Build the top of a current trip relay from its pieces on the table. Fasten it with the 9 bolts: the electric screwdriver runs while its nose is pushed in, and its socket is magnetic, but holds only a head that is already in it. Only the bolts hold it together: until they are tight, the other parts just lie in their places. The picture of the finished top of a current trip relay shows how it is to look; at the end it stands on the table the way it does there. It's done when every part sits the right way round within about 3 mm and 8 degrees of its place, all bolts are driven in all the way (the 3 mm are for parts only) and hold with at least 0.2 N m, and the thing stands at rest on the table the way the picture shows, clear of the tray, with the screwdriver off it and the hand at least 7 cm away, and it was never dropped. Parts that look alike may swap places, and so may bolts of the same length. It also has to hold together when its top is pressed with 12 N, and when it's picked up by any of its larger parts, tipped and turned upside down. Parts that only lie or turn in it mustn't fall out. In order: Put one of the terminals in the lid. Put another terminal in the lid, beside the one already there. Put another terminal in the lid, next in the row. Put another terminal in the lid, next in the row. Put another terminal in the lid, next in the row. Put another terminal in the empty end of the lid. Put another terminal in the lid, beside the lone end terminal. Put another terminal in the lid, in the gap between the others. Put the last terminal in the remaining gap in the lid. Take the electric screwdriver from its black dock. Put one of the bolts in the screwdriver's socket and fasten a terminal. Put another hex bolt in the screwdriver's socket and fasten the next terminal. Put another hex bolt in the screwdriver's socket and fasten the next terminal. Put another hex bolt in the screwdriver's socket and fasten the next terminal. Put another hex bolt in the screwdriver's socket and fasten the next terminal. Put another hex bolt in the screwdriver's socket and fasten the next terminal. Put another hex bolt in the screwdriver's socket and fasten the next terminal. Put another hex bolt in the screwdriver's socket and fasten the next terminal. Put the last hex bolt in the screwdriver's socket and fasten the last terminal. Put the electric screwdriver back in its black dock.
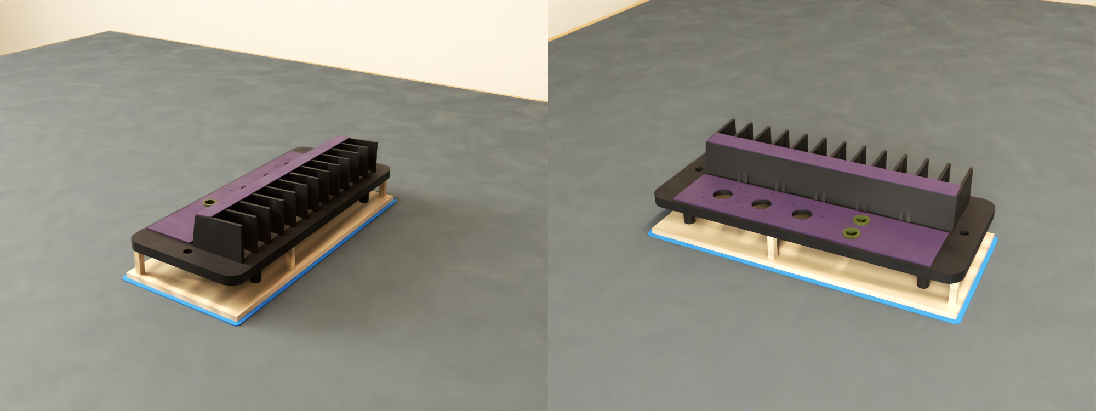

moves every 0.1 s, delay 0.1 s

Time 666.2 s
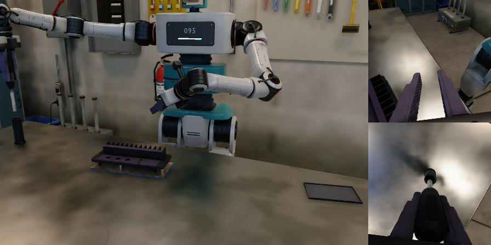C518 R323558576500600500518500598033e379505624 L475578539446552566570484570030e576556532

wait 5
R500499500
R500501500
R500504501
R499509501
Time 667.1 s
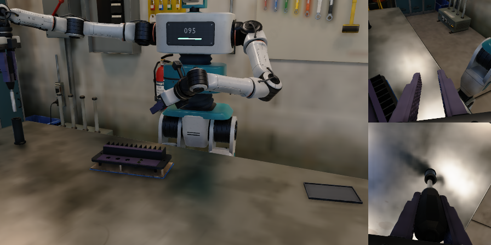C518 R323559576500600500518500598033e379506625 L475578539446552566570484570030e576556532

R499514501
R499519500
R499523500
R500527500
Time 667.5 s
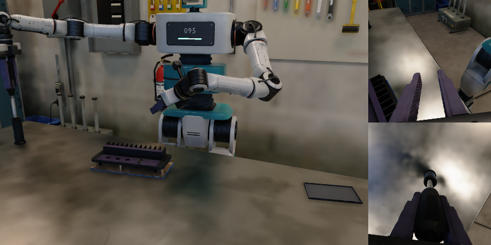C518 R322568576500600500518500598033e379508626 L475578539446552566570484570030e576556532

R501529500
R501528501
R501526501
R501522500
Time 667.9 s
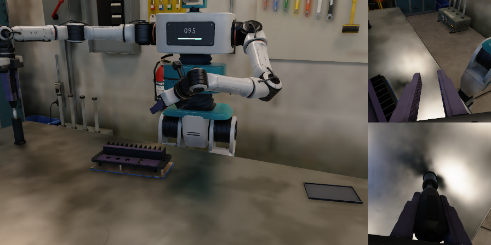C518 R323581576500600500518500598033e378511627 L475578539446552566570484570030e576556532

R500518500
R500513500
R500510500
R500508500
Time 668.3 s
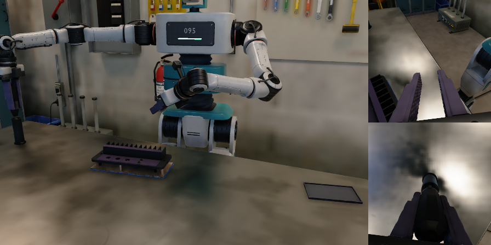C518 R323588576500600500518500598033e378513626 L475578539446552566570484570030e576556532

R501507501
R501506500
R500504500
R500502500
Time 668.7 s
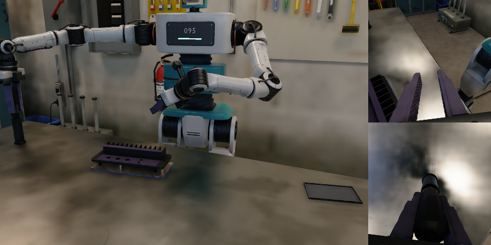C518 R323592576500600500518500598033e378514626 L475578539446552566570484570030e576556532

R501501500
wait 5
R500500500500500500519
hold
hold
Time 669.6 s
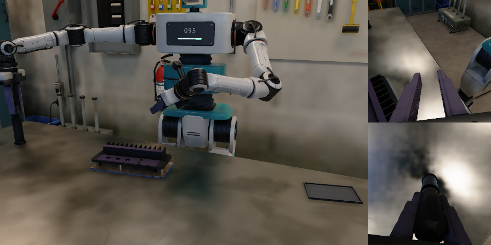C518 R323592576500600500518500598033e378514626 L475578539446552566570484570030e576556532

hold
hold
hold
R500499500
R500496500
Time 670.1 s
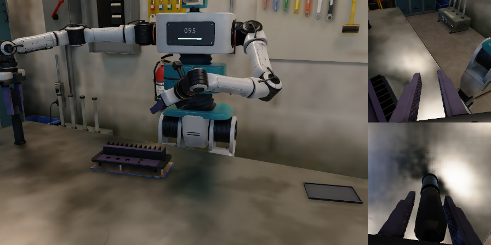C518 R323592576500600500518500598052e378514626 L475578539446552566570484570030e576556532

R500491500
R500482500
R500474501
R500468501
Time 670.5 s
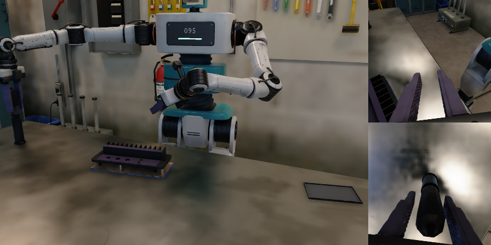C518 R323586576500600500518500598052e378512627 L475578539446552566570484570030e576556532

R500466501
R500465500
R501465500
R501467500
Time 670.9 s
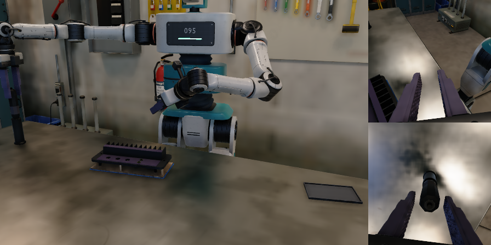C518 R323571576499600500518501598052e378509627 L475578539446552566570484570030e576556532

R500471501
R500479500e501490494
R500487499
R500493499
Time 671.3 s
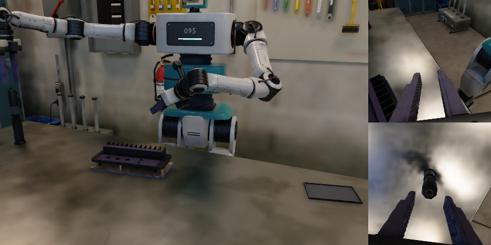C518 R323559576500600500518500598052e379506625 L475579539446552566570484570030e576557532

R500498500
hold
hold
hold
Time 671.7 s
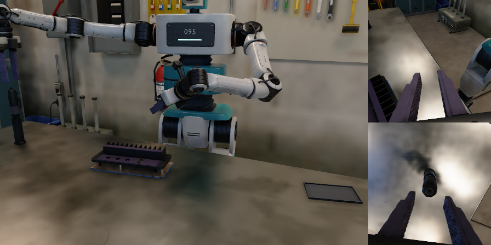C518 R323558576500600500518500598052e379505625 L475578539446552566570484570030e576556532

hold
hold
hold
hold
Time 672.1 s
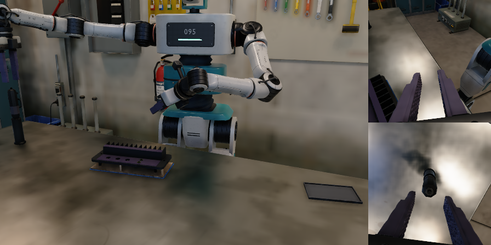C518 R323558576500600500518500598052e379505625 L475578539446552566570484570030e576556532

hold
hold
hold
hold
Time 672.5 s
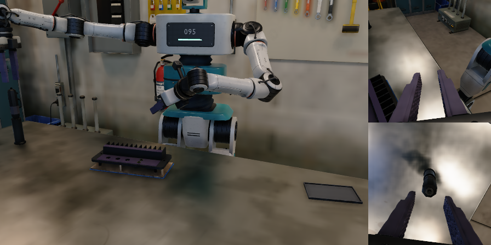C518 R323558576500600500518500598052e379505625 L475578539446552566570484570030e576557532

done
